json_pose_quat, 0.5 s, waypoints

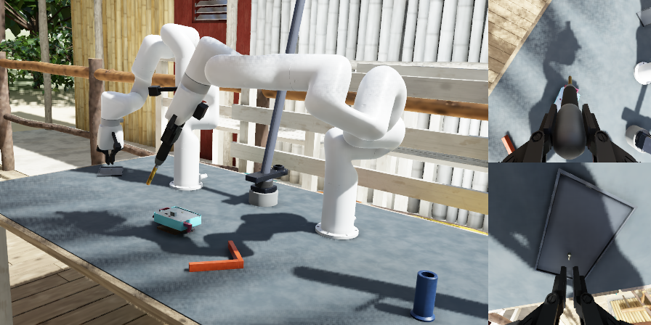R 133 -724 52, -4 -13 -99, 96 -29 0, 9. L 414 -1 288, 9 -47 -88, -89 -44 14, 35. Camera 1287 1016 518, -74 -64 -22, -66 75 4
{"right": {"position": [0.133, -0.724, 0.052], "rotation": [0.041, 0.801, 0.595, -0.057], "gripper": 0.009}, "left": {"position": [0.414, -0.001, 0.288], "rotation": [0.186, 0.831, -0.497, 0.165], "gripper": 0.035}}

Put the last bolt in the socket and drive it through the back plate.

{"right": {"position": [0.133, -0.721, 0.036], "rotation": [0.075, 0.811, 0.570, -0.104]}, "left": {"position": [0.414, -0.001, 0.289], "rotation": [0.187, 0.831, -0.497, 0.166], "gripper": 0.000}}
